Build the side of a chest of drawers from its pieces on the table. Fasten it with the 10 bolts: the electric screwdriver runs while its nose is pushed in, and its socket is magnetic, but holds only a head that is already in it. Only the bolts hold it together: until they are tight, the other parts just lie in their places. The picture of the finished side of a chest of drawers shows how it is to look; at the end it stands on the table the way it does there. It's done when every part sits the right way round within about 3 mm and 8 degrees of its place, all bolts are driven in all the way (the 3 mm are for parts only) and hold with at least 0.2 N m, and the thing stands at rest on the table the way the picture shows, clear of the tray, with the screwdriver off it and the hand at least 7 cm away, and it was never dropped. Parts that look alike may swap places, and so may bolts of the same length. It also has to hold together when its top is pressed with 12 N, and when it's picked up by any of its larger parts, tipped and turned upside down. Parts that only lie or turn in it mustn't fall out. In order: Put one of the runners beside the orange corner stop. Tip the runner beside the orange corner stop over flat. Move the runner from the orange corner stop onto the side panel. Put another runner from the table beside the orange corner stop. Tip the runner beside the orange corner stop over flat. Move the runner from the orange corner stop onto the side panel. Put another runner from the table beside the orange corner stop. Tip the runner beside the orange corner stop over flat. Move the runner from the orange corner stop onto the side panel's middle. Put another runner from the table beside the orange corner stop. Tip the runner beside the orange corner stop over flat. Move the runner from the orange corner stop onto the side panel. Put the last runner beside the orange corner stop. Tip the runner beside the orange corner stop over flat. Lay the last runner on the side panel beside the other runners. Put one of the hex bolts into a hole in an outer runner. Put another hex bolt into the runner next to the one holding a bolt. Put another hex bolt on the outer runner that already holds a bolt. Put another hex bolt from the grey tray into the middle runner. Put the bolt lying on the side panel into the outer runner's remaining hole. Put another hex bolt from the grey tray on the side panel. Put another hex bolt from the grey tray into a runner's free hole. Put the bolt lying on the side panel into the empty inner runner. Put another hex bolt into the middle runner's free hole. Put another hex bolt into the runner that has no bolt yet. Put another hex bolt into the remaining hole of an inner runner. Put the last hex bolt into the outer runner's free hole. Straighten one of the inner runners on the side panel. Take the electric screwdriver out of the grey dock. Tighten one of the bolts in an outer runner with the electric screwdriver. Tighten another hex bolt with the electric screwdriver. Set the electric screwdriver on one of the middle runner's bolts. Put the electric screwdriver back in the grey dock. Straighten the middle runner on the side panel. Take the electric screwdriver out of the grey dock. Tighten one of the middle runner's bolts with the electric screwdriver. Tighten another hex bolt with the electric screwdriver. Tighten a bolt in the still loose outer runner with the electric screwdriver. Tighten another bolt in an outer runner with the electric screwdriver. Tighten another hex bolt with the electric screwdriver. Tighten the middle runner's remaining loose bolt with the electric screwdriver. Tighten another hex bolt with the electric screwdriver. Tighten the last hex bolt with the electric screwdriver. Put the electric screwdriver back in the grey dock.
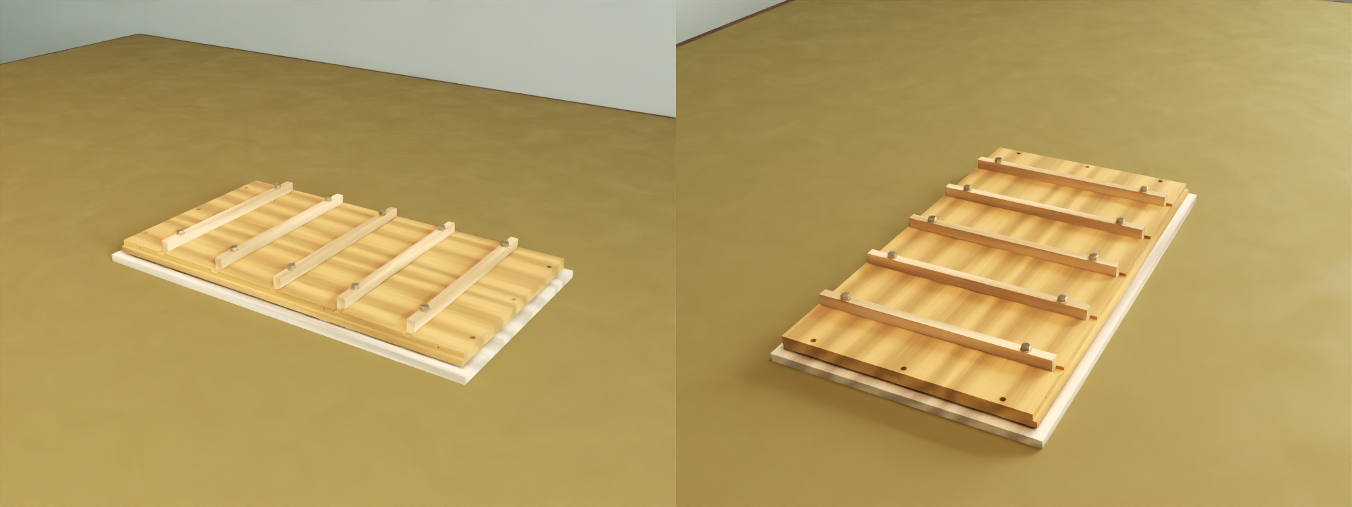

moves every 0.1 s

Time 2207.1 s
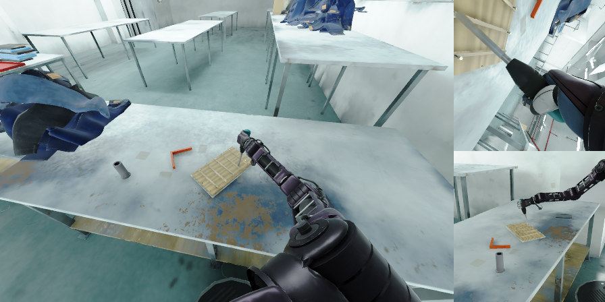C545 R528636409546540579413506548000t514537601i517543603m504539601r490540601l477551592e559609304 E466544

R500488498501500499500t504520490
R501487498504500497500
R502487497508500496500r499500500l501498500
R503488496511500494500
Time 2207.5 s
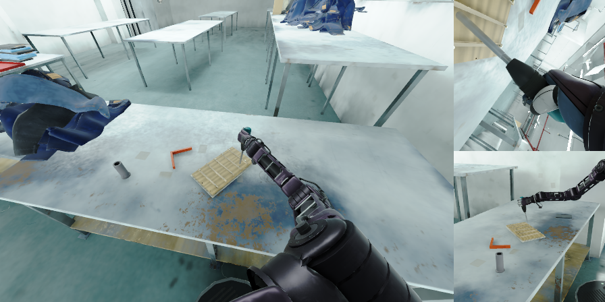C545 R528631408548534581413506548000t514537601i517543603m504539601r490538600l477551592e560609303 E466544

R503489496513500492500
R503490496514500491500t504519491r500501501
R503491496514501492500
R502492496513501492500
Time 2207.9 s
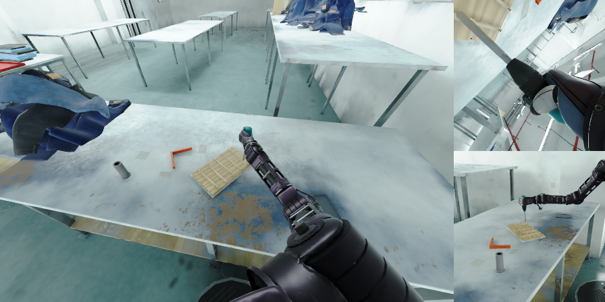C545 R530627408550511586414507550000t514537601i517543603m504539601r490539601l477551592e556616298 E466544

R501494496510500494500
R501497497506500497500
hold
hold
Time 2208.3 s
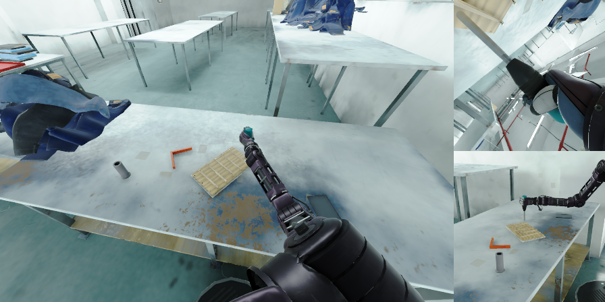C545 R531625407551500586414506551000t514537601i517543603m504539601r490539601l477551592e551620294 E466544

hold
R499498498
hold
hold
Rl500498499
hold
hold
Rl501500500
Rr500499499
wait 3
Rl499500500
hold
hold
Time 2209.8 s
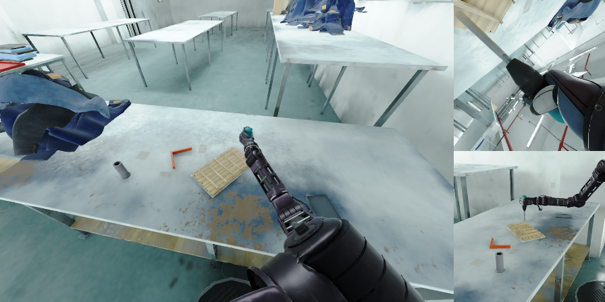C545 R531625407551500586414506551000t514537601i517543603m504539601r490539601l477551592e551620294 E466544

Rl501499500
hold
hold
hold
Rt504520491
hold
Rt504520490l500499500
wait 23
Rr500500501
hold
Rr500501501
Rr500502500
hold
Ri499481489r500499499
Rt504520490l502498499
hold
Rr501498500l501499500
Rr500499500l500501500
Rr500501500
Rr500502501
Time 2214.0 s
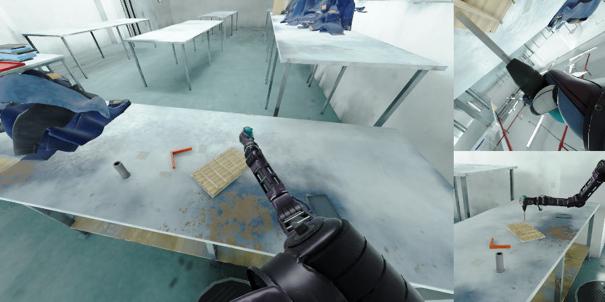C545 R531625407551500586414506551000t514538601i517543603m504539601r490538601l477551591e551620294 E466544

Rr500501500
Rr500499499
Rr500498499
Rr500499500
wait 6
R500500499499500500500
R500502498
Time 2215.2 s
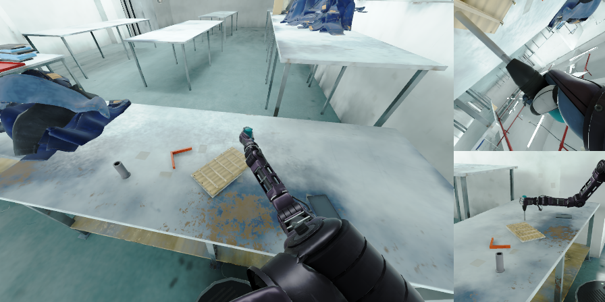C545 R531625407551500586414507551000t514538601i517543603m504539601r490539601l477552591e551620294 E466544

R500504498499500500500t505521490
R500504498499500500500l499500500
R500502499r500501500
Rt505521489
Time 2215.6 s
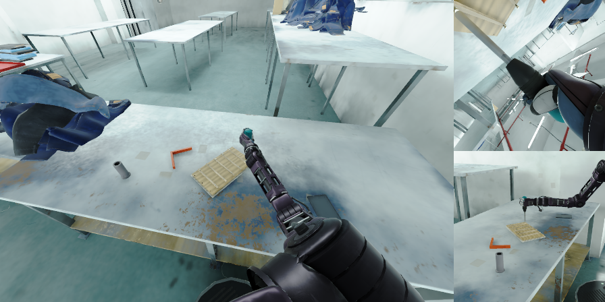C545 R531627407551500586414507551000t514538601i517543603m504539601r490539601l477552591e551620294 E466544

Rr500499500
Rl501499500
Rt505520490i499480488
Rr500501500
hold
hold
Rr500498499
hold
hold
Rr500501501
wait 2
R499499498
hold
